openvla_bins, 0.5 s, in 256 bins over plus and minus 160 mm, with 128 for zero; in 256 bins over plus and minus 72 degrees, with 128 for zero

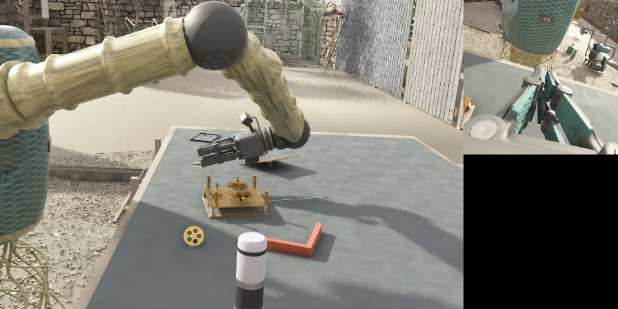R -66 3 1311, -96 26 5, -2 -25 97, 4. Camera 428, 5 -96 -26

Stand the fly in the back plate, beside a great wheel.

130 101 121 128 128 128 1
